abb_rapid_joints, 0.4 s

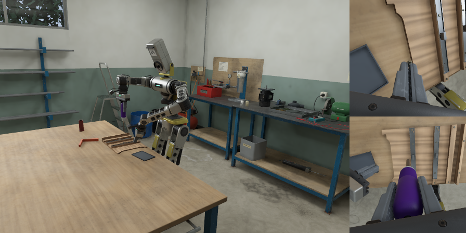R joints 96 -2 -86 69 -87 95 61, 460 72 296, 2 0 -100, 17 -98 0, 33. L joints 71 59 -100 100 -80 43 6, 427 193 88, 9 -50 -86, -43 -80 42, 2. Torso joints 453. Base. Camera 1187 1719 708, -57 -78 -25, -81 58 3
T_ROB_R: MoveAbsJ [95.7,-1.8,-86.4,69.0,-86.7,94.8,61.1], vmax, fine, tool0;
T_ROB_R: g_MoveTo 33.2;
T_ROB_L: MoveAbsJ [70.9,59.4,-99.9,100.3,-80.4,42.9,5.8], vmax, fine, tool0;
T_ROB_L: g_MoveTo 1.6;
Set_torso [453.0];
Set_base [0.0,0.0,0.0];

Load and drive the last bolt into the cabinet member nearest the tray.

T_ROB_R: MoveAbsJ [95.5,-2.4,-86.4,73.1,-86.5,94.5,65.7], vmax, fine, tool0;
T_ROB_R: g_MoveTo 23.7;
T_ROB_L: MoveAbsJ [51.3,59.9,-82.6,96.5,-52.1,36.0,-52.5], vmax, fine, tool0;
T_ROB_L: g_MoveTo 0.2;
Set_base [0.1,0.0,0.0];
